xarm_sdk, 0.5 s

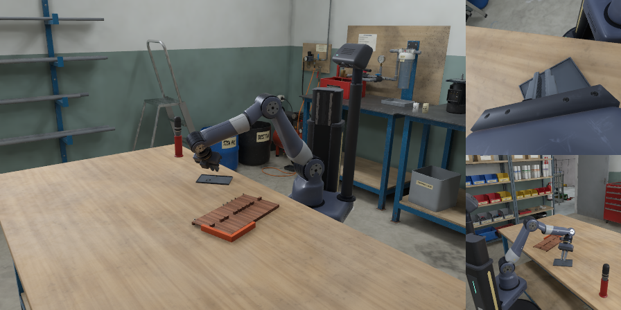R 306 -356 49, -69 -4 -72, -5 100 0, 11. Base. Camera 1806 550 660, -84 -46 -30, -48 88 0
arm.set_servo_cartesian([306.1, -355.9, 48.8, -179.9, -44.1, -177.0])
arm.set_gripper_position(86)
base.move(0.0, 0.0, 0.0)

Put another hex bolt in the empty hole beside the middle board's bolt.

arm.set_servo_cartesian([302.7, -354.8, 29.1, -179.3, -44.0, -177.0])
